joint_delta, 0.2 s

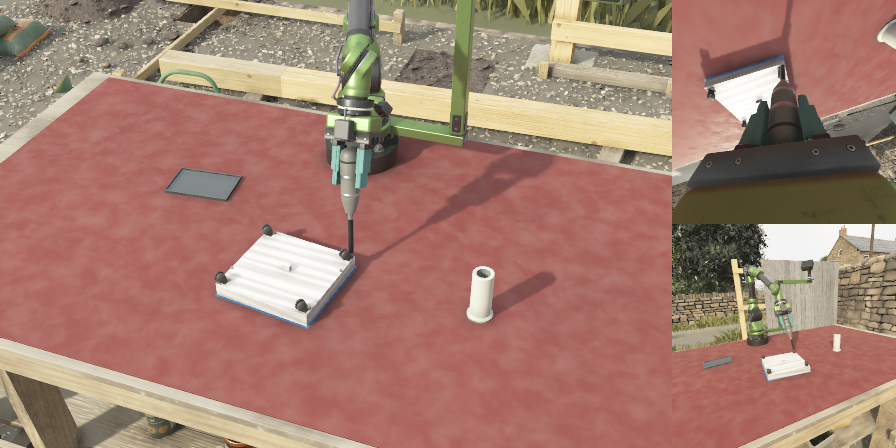R joints -18 -5 1 129 -18 36 26, 351 104 179, 42 7 -90, 14 98 14, 39. Camera 1655 613 1116, -74 -31 -60, -37 93 -2

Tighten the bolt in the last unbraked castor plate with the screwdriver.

R500501500501500497502490
